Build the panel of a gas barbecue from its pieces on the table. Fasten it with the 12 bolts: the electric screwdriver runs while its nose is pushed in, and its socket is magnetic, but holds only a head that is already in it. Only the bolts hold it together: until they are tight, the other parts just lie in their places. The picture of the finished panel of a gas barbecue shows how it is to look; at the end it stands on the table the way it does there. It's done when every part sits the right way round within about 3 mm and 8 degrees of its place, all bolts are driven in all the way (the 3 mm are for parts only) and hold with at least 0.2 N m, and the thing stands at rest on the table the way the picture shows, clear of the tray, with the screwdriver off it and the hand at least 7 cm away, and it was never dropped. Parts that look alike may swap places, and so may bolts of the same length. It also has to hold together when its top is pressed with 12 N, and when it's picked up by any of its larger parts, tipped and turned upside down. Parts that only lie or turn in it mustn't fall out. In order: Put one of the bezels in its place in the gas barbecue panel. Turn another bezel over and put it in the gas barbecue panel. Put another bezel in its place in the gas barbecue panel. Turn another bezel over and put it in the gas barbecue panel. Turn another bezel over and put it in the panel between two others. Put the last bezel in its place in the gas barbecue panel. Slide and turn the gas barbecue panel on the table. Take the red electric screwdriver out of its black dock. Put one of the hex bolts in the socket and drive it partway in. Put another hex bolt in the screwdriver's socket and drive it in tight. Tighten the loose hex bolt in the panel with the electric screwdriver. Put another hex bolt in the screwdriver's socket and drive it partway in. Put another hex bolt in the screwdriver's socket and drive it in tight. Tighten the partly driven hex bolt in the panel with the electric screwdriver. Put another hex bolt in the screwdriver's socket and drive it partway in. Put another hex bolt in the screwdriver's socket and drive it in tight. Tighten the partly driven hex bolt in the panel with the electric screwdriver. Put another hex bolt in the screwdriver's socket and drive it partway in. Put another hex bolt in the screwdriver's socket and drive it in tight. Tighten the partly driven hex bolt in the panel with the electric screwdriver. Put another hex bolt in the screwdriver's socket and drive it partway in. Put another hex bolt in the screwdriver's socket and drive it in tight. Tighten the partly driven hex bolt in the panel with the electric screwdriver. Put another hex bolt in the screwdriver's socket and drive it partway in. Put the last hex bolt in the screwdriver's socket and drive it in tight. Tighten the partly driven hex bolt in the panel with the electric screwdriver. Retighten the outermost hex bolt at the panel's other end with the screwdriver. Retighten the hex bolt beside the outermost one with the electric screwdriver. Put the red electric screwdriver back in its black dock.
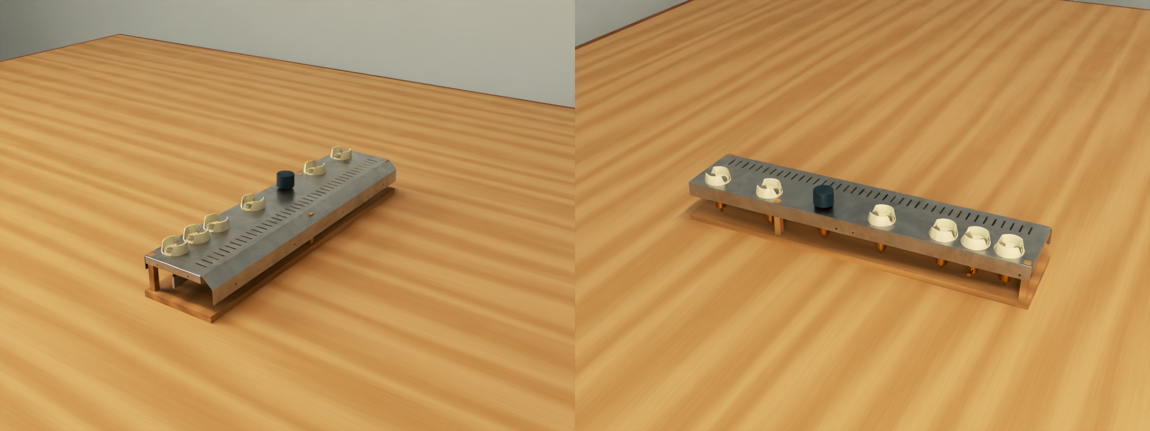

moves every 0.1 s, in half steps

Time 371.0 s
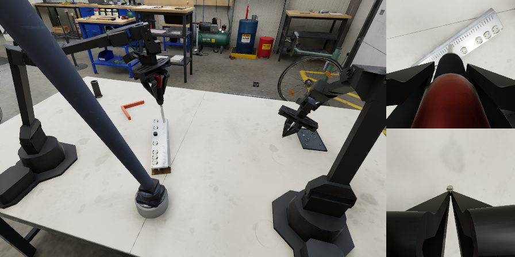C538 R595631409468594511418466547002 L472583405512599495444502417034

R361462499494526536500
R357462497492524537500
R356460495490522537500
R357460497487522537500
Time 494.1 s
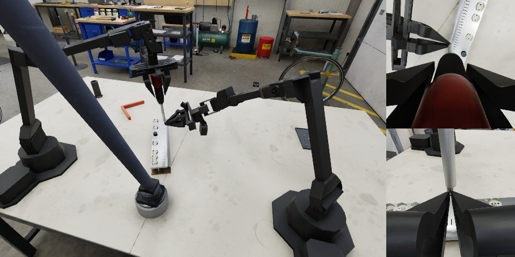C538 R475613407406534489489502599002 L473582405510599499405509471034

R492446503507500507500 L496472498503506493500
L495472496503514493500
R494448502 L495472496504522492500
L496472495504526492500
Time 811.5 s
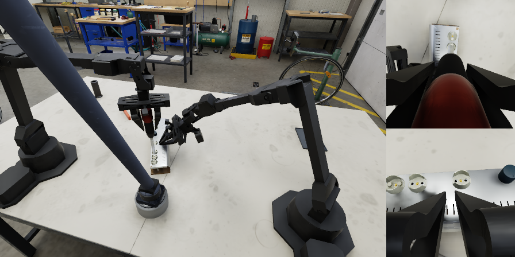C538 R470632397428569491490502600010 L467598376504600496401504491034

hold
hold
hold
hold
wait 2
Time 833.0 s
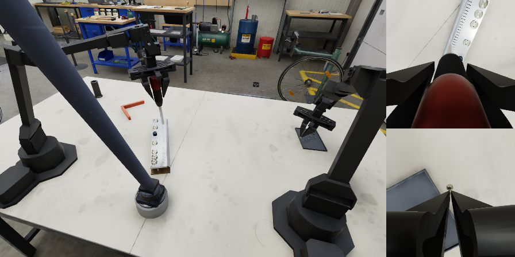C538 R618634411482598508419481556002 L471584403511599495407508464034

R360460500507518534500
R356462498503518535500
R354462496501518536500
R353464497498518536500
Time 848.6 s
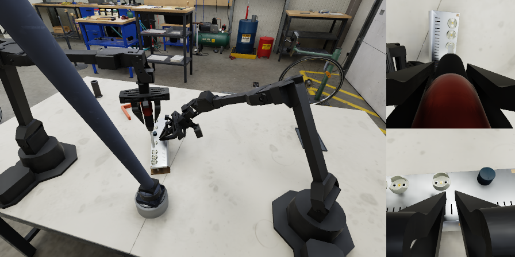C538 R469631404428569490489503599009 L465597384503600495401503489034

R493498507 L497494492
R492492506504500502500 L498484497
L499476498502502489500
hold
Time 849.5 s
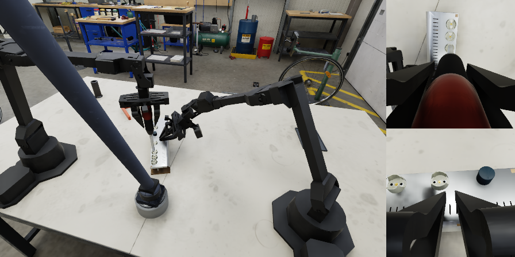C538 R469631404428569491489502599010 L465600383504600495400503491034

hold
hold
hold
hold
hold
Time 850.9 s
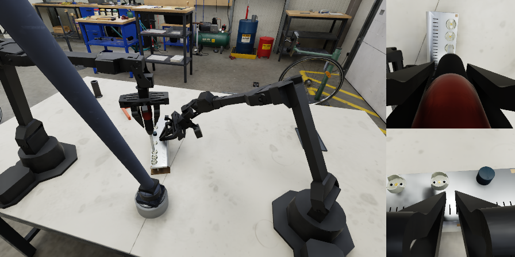C538 R469631404428569491489502599010 L465600383504600495400503491034

hold
hold
hold
hold
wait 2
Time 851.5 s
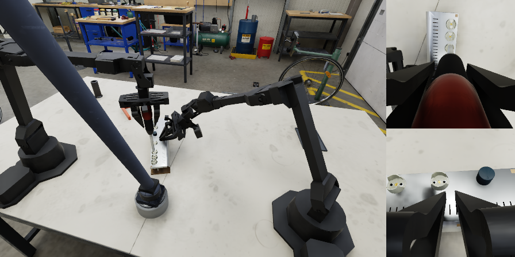C538 R469631404428569491489502599010 L465600383504600495400503491034

L502470499
L501476502
L502484503501500492500
L502492506501498492500
L503490508
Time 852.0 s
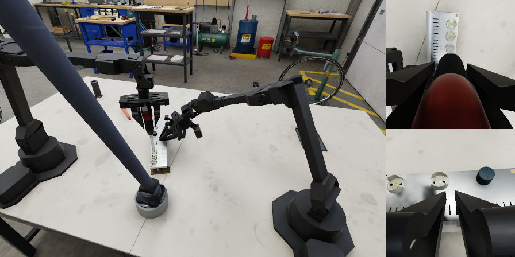C538 R469631404428569491489502599010 L465601383504600496400504491034

hold
hold
L501480504
hold
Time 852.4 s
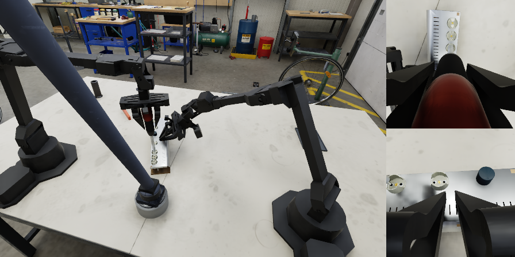C538 R469631404428569491489502599010 L465602383505600496401504491034

hold
hold
hold
hold
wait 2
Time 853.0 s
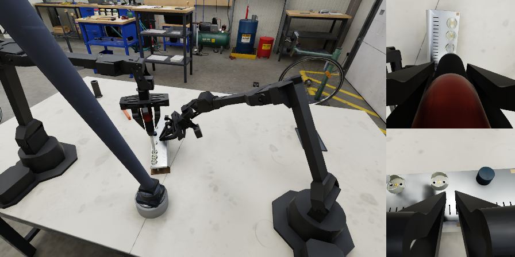C538 R469631404428569491489502599010 L465602383505600496401504491034

hold
hold
hold
hold
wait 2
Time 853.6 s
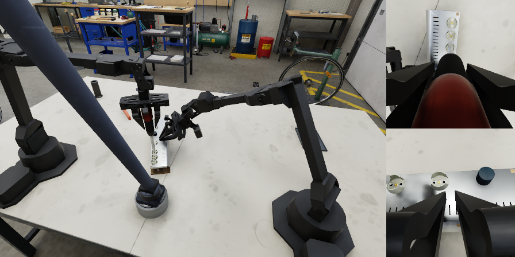C538 R469631404428569491489502599010 L465602383505600496401504491034

hold
hold
hold
hold
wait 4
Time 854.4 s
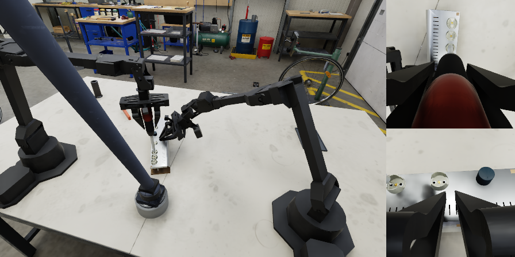C538 R469631404428569491489502599010 L465602383505600496401504491034

hold
hold
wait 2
L502478499
L503478498
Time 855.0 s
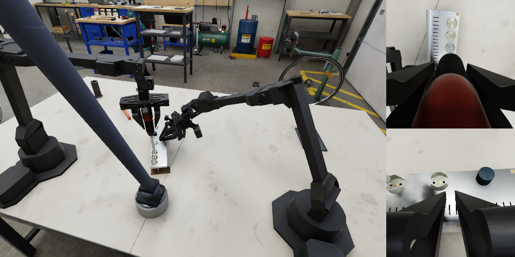C538 R469631404428569491489502599010 L465602383505600496401504490034

hold
hold
hold
hold
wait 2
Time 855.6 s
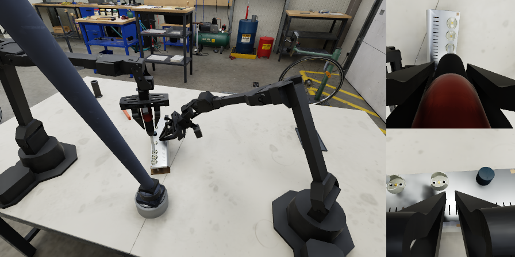C538 R469631404428569491489502599010 L465602383505600496401504490034

hold
hold
hold
hold
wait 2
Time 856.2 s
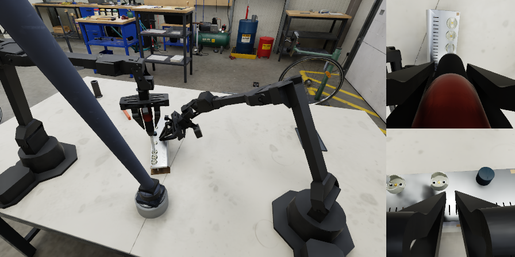C538 R469631404428569491489502599010 L465602383505600496401504490034

hold
hold
hold
hold
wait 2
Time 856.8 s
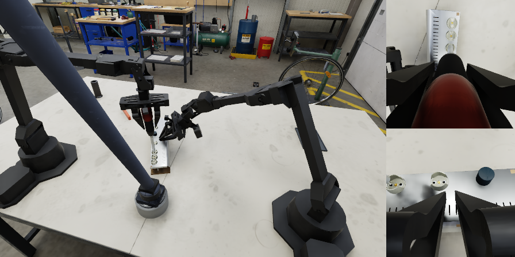C538 R469631404428569491489502599010 L465602383505600496401504490034

hold
hold
hold
hold
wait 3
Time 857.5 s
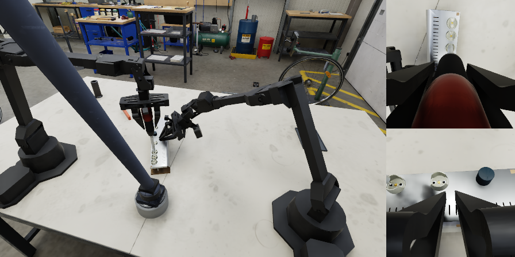C538 R469631404428569491489502599010 L465602383505600496401504490034

hold
hold
hold
hold
L502478496
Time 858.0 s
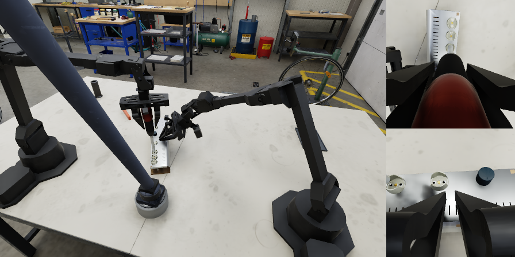C538 R469631404428569491489502599010 L465602383505600496401504490034

hold
hold
hold
hold
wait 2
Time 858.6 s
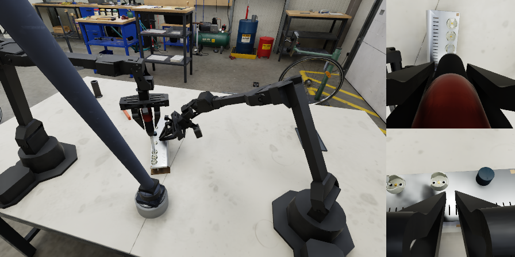C538 R469631404428569491489502599010 L465602383505600496401504490034

hold
hold
hold
hold
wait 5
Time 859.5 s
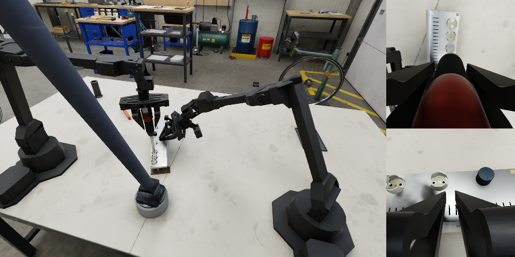C538 R469631404428569491489502599010 L465602383505600496401504490034

hold
hold
hold
hold
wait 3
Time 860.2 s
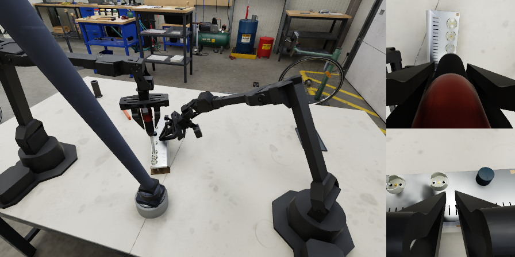C538 R469631404428569491489502599010 L465602383505600496401504490034

hold
hold
hold
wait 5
L503482500
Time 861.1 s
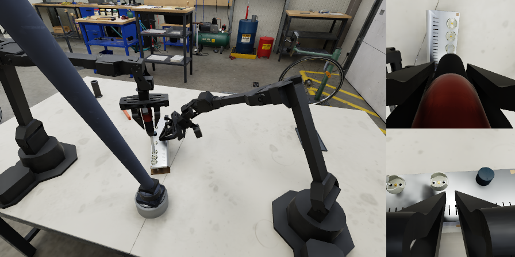C538 R469631404428569491489502599010 L465602383505600496401504490034

L503486500
L503488500
hold
hold
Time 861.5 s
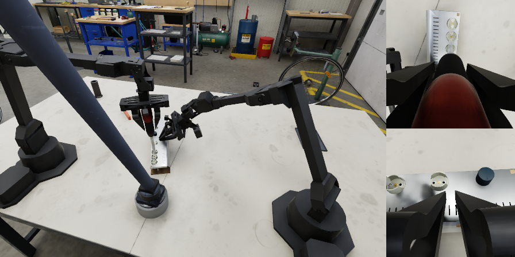C538 R469631404428569491489502599010 L465603383505600496401505490034

hold
hold
hold
hold
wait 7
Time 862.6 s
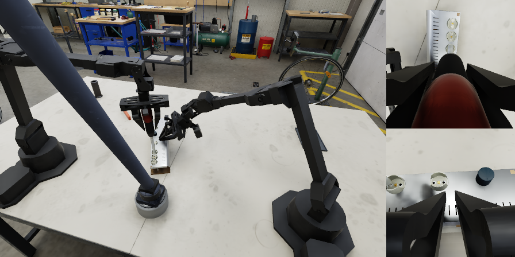C538 R469631404428569491489502599010 L465603383505600496401505490034

hold
hold
hold
hold
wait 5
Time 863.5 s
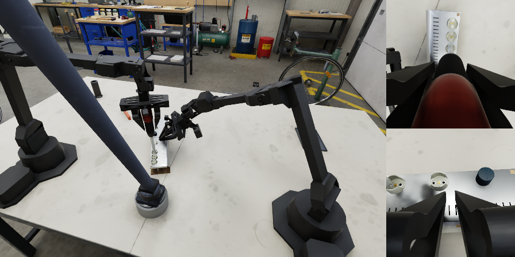C538 R469631404428569491489502599010 L465603383505600496401505490034

hold
hold
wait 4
L502482499
L500486497
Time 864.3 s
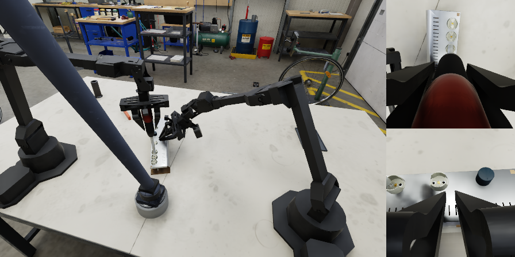C538 R469631404428569491489502599010 L465603383505600496401505490034

L502488496
hold
hold
L500482497
